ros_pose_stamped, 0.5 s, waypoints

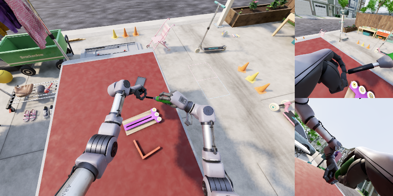R 593 -86 1022, 43 70 -57, 23 52 82, 23, tips 15 28 124, 22 66 125, 5 67 125, -12 43 56, -28 40 51. L 670 16 932, -26 -58 -77, -95 31 9, 0, tips 15 -39 108, 21 -51 109, 5 -45 63, -12 -43 56, -28 -40 51. Base. Head 0 58. Camera 229 0 1627, 53 0 -85, 0 -100 0
right_pose: {position: {x: 0.5933, y: -0.0865, z: 1.0222}, orientation: {x: 0.208, y: 0.860, z: 0.443, w: 0.146}}
right_gripper: {position: 0.0229}
right_thumb: {thumb_x: 0.0147, thumb_y: 0.0284, thumb_z: 0.1240}
right_index: {index_x: 0.0221, index_y: 0.0656, index_z: 0.1253}
right_middle: {middle_x: 0.0050, middle_y: 0.0670, middle_z: 0.1253}
right_ring: {ring_x: -0.0118, ring_y: 0.0427, ring_z: 0.0557}
right_little: {little_x: -0.0277, little_y: 0.0401, little_z: 0.0511}
left_pose: {position: {x: 0.6696, y: 0.0157, z: 0.9316}, orientation: {x: 0.564, y: -0.753, z: 0.164, w: 0.297}}
left_gripper: {position: 0.0000}
left_thumb: {thumb_x: 0.0153, thumb_y: -0.0386, thumb_z: 0.1081}
left_index: {index_x: 0.0212, index_y: -0.0510, index_z: 0.1095}
left_middle: {middle_x: 0.0050, middle_y: -0.0450, middle_z: 0.0628}
left_ring: {ring_x: -0.0117, ring_y: -0.0425, ring_z: 0.0561}
left_little: {little_x: -0.0278, little_y: -0.0404, little_z: 0.0512}
base: {forward: 0.0000, left: 0.0000, turn_left: 0.000}
head: {pan: -0.001, tilt: 1.012}

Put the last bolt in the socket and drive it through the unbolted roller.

right_pose: {position: {x: 0.5935, y: -0.0869, z: 1.0232}, orientation: {x: 0.209, y: 0.860, z: 0.442, w: 0.146}}
right_gripper: {position: 0.0080}
right_thumb: {thumb_x: 0.0195, thumb_y: 0.0594, thumb_z: 0.1110}
right_index: {index_x: 0.0212, index_y: 0.0483, index_z: 0.1194}
right_middle: {middle_x: 0.0050, middle_y: 0.0516, middle_z: 0.1187}
right_ring: {ring_x: -0.0116, ring_y: 0.0424, ring_z: 0.0560}
right_little: {little_x: -0.0275, little_y: 0.0401, little_z: 0.0510}
left_pose: {position: {x: 0.6696, y: 0.0158, z: 0.9306}, orientation: {x: 0.564, y: -0.753, z: 0.164, w: 0.297}}
left_thumb: {thumb_x: 0.0173, thumb_y: -0.0456, thumb_z: 0.1041}
left_index: {index_x: 0.0202, index_y: -0.0440, index_z: 0.1045}
left_middle: {middle_x: 0.0050, middle_y: -0.0451, middle_z: 0.0634}
left_ring: {ring_x: -0.0116, ring_y: -0.0426, ring_z: 0.0566}
left_little: {little_x: -0.0275, little_y: -0.0402, little_z: 0.0518}
head: {pan: 0.001, tilt: 1.012}
